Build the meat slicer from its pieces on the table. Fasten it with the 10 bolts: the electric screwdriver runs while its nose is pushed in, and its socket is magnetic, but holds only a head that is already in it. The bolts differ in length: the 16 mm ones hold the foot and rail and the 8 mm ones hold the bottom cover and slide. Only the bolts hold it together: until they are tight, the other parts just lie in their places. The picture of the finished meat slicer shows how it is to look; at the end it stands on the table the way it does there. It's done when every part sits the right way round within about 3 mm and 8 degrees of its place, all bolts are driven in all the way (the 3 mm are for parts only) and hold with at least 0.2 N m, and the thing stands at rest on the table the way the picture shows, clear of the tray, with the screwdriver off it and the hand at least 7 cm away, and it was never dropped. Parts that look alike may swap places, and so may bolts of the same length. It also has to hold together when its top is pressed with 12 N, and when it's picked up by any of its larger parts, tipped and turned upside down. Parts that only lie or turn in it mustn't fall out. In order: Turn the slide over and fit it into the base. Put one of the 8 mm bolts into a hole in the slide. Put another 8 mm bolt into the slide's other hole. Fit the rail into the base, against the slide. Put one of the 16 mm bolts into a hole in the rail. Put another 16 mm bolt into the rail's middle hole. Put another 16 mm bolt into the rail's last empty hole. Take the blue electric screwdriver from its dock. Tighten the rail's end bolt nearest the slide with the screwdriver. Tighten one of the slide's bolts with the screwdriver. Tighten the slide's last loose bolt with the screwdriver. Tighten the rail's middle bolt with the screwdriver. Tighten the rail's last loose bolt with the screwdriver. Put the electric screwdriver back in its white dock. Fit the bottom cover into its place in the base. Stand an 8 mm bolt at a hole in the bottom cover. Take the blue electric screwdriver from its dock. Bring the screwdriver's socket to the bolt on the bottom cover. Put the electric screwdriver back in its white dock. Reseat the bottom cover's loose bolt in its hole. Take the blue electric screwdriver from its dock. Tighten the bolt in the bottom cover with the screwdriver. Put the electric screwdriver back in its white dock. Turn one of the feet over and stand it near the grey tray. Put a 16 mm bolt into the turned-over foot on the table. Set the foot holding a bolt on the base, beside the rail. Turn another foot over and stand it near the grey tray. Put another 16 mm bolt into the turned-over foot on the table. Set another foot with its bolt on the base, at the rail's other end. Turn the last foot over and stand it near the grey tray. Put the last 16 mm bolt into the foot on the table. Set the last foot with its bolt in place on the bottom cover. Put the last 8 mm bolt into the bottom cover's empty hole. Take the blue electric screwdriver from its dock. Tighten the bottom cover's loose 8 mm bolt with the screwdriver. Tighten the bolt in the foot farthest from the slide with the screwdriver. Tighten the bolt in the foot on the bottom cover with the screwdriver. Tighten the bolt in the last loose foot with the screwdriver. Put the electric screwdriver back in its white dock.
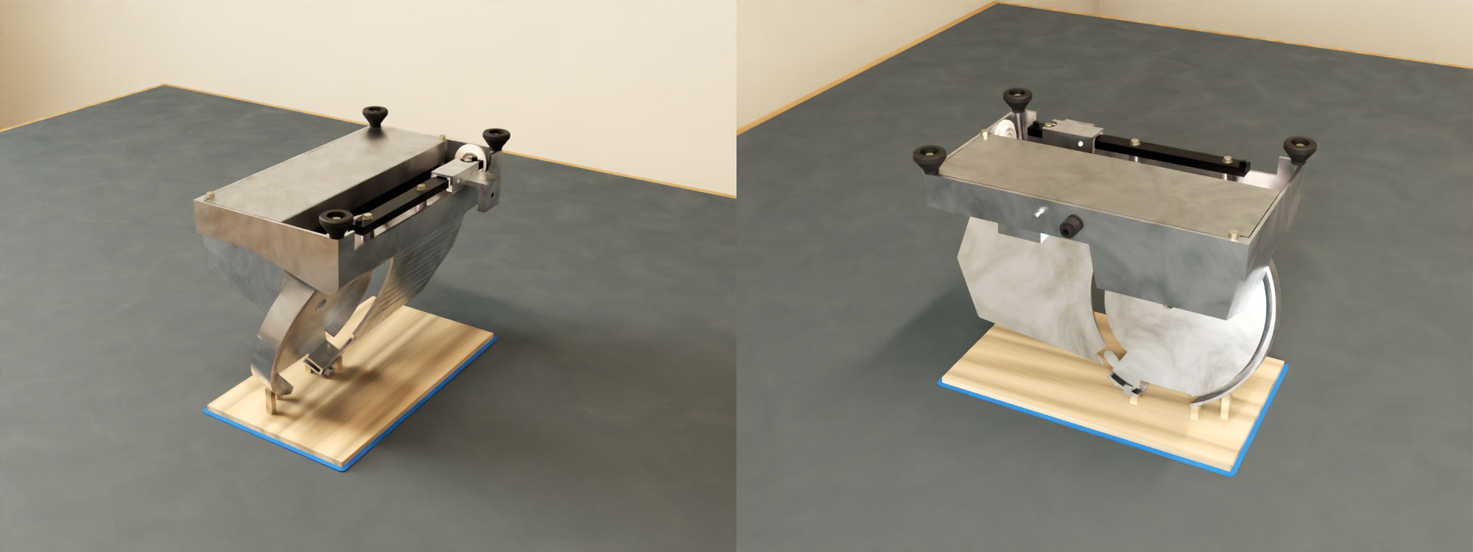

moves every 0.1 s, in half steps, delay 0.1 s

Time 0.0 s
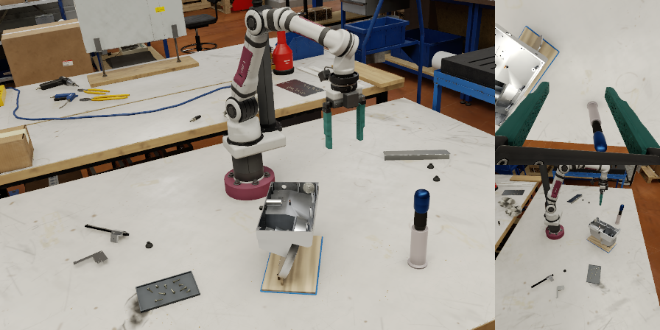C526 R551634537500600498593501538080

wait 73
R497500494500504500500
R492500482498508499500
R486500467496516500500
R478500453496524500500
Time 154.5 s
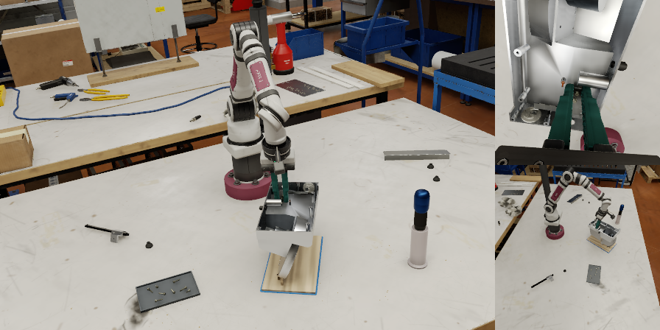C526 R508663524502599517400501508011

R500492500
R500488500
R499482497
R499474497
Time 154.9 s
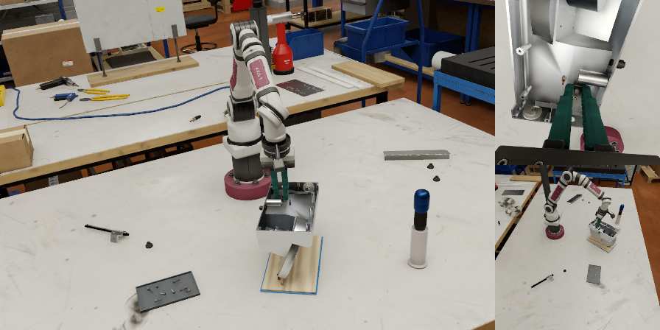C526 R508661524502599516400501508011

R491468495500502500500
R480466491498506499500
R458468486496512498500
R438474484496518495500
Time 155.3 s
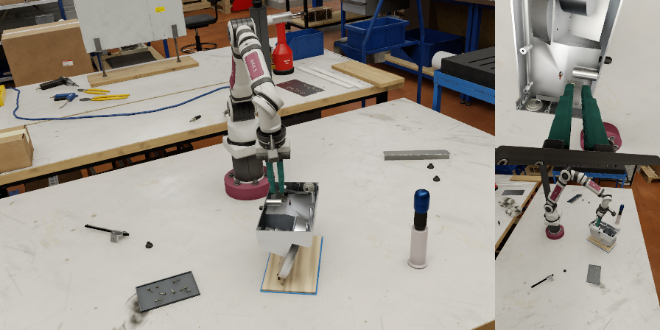C526 R505654523503599515401502512011

R421484486497522494500
R408494488495524493500
R405504498495522488500
R407512508494520483500
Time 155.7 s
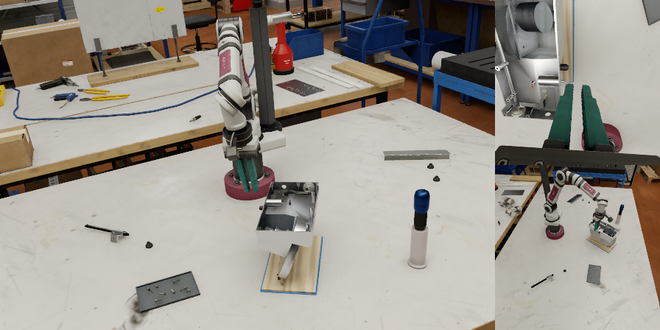C526 R487652519512599511404509528011

R412522515491518479500
R419528519488516477500
R426532518483512477500
R431534517479510477500
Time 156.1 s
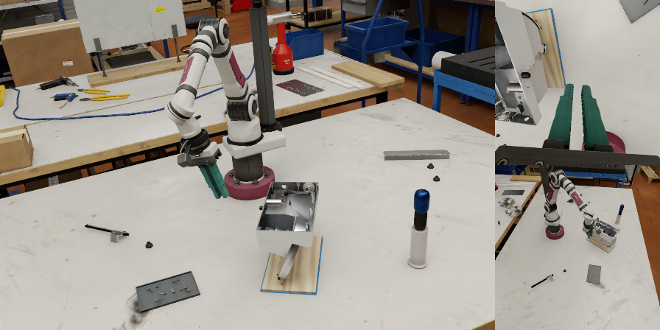C526 R469656522530595501412528538011

R434534512475510479500
R437532506472510485523
R436530504468510492500
R434528504465510497500
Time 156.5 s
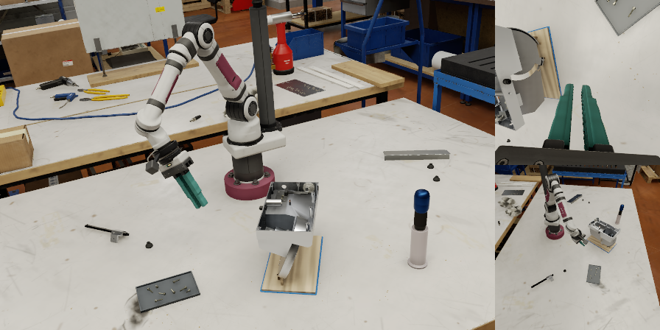C526 R455663524544587480421549537014

R429526504466510504500
R423526503467512509500
R418524507471514516500
R414524512472514521500
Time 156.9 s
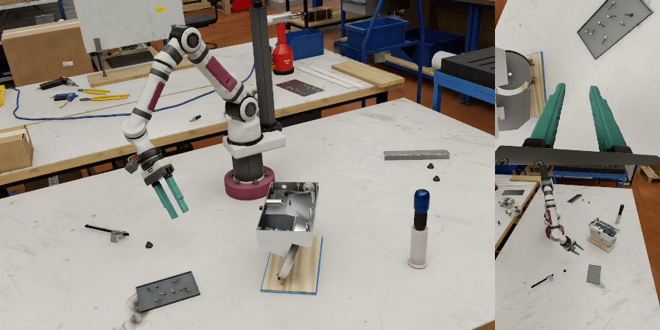C526 R437669525538579452422555529034

R409524520477514526500
R407526528482514529500
R406526537487516532500
R409526545491516534500
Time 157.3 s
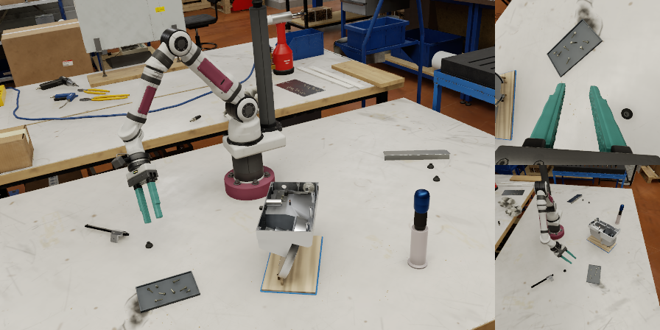C526 R417675530517576437415544530034

R411526554497514535500
R412528561501514535500
R418528566507514533500
R426528569510514531500
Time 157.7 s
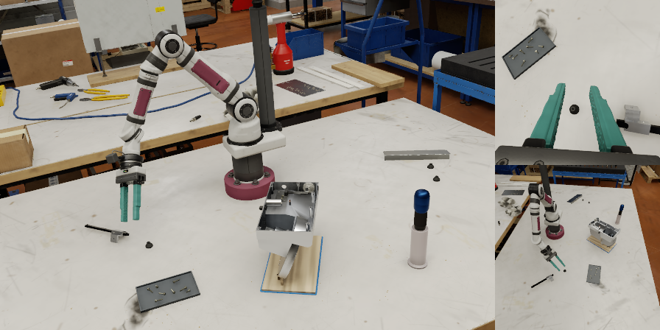C526 R400680540495575435411526537034

R437532564512512527500
R451536551512508523500
R466540532510506515500
R481540514507504508500
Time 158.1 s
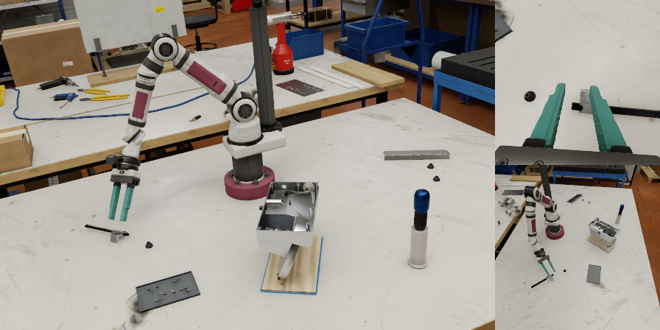C526 R387688553476577441411506545034

R490532501
R495522497
R499512497
hold
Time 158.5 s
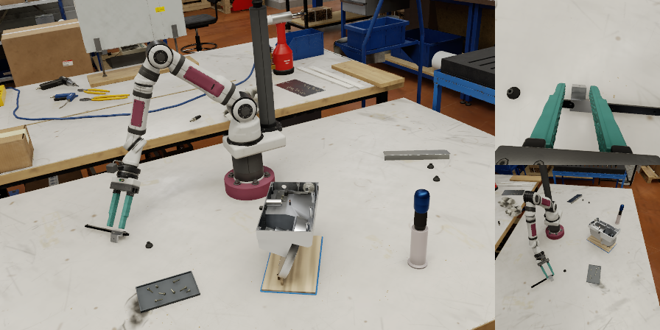C526 R385693553474578443411504545034

hold
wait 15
R498502499
R498506499
R496512498
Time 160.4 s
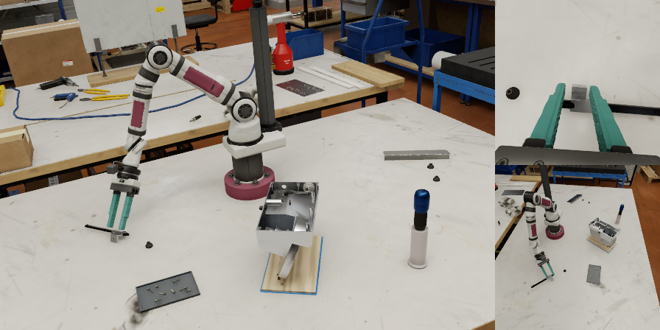C526 R385694553474578443411504545034

R494516494
R491520491
R491522488
R491520488
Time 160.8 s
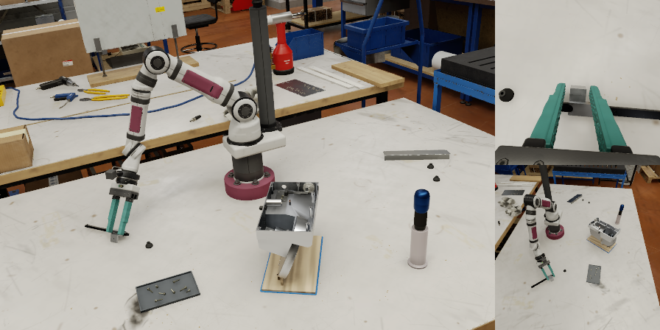C526 R383698551474578443411504545034

R494518490
R497512494
R497506496
R499502497
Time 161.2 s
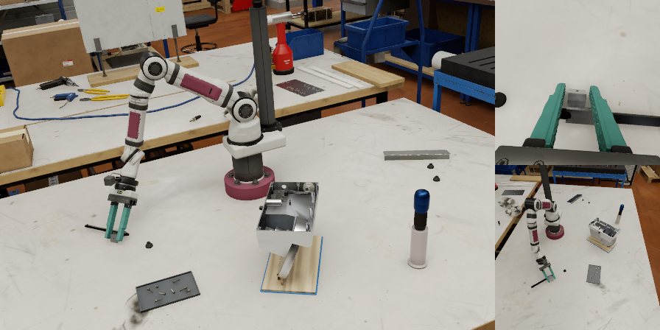C526 R382701549474578443411504545034

hold
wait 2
R500500500500500500466
hold
hold
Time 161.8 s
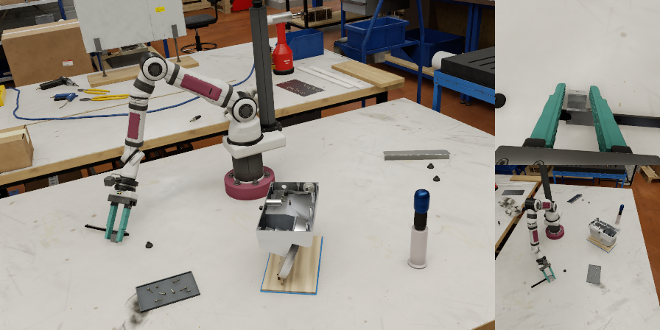C526 R382701549474578443411503545034

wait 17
R500498500
R500494500
R501486498
R503474495
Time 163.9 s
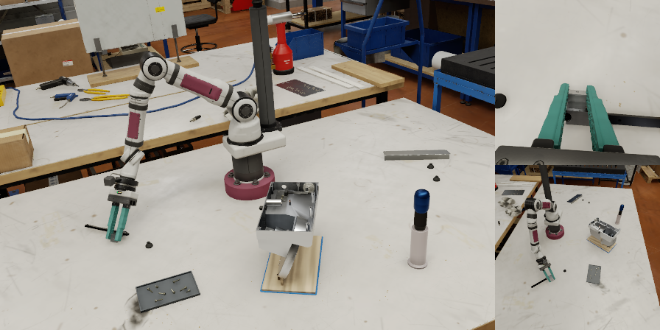C526 R383701549474578443411504545024

R510464482497494501500
R519460465497488501500
R534462448497482501500
R545464431496476500500
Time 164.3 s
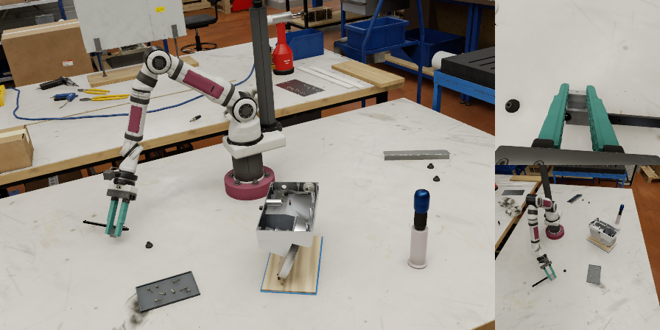C526 R386693544477577441408504540024

R554466423494474499500
R561468419494472499500
R564464421496470500500
R568462426496470500500
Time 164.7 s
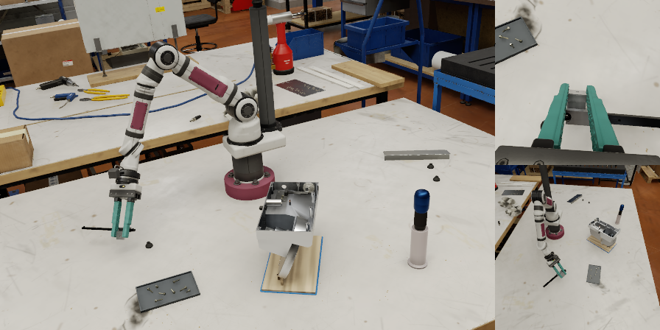C526 R398686528489575435402505522024

R574462429496470500500
R576462432496470500500
R577460435496470500500
R579460441496470500500
